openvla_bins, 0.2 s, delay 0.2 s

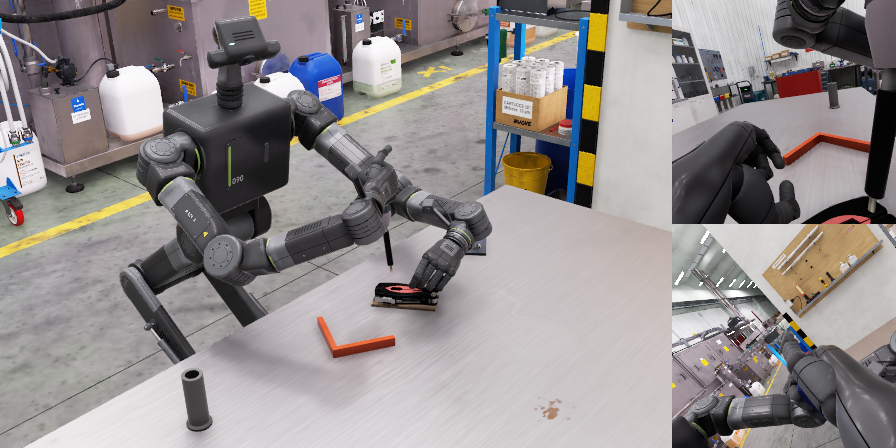R 61 -120 1820, -42 -32 85, 87 -41 27, 0, tips 55 100 78, 21 42 79, 5 39 78, -11 38 78, -29 50 79. L 161 142 1775, -57 82 11, 23 3 97, 6, tips 18 -32 107, 18 -63 108, 6 -43 74, -10 -41 66, -21 -39 60. Base. Camera 973, -5 -90 -44

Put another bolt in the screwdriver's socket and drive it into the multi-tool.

128 135 129 132 130 132 0 128 128 128 128 128 128 128 128 128 128 128 128 128 128 128 128 128 128 128 128 128 16 128 128 128 128 128 128 128 128 128 128 128 128 128 128 128 128 128 128
